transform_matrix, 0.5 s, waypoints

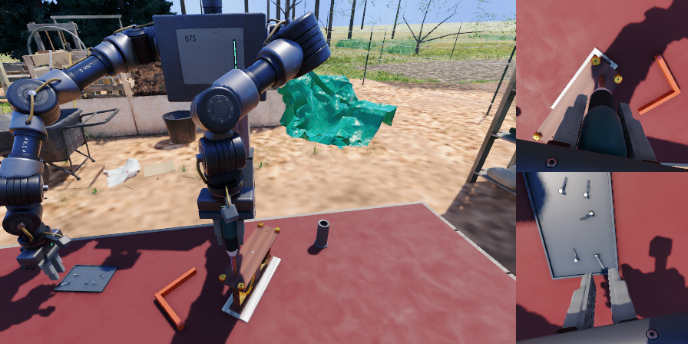R 556 -432 59, 0 0 -100, 99 12 0, 16. L 614 108 263, 0 1 -100, 2 -100 -1, 35. Base. Camera 1036 199 665, -88 -5 -48, -5 100 -2
right matrix: -0.118 0.993 -0.002 0.556 0.993 0.118 -0.002 -0.432 -0.002 -0.002 -1.000 0.059; gripper: 0.016
left matrix: 1.000 0.024 -0.002 0.614 0.024 -1.000 0.007 0.108 -0.002 -0.007 -1.000 0.263; gripper: 0.035
base: 0.000 0.000 0.000

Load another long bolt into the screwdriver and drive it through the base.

right matrix: -0.118 0.993 -0.002 0.555 0.993 0.118 -0.002 -0.433 -0.002 -0.002 -1.000 0.056; gripper: 0.010
left matrix: 1.000 0.024 0.001 0.614 0.024 -1.000 0.006 0.108 0.002 -0.006 -1.000 0.260; gripper: 0.025
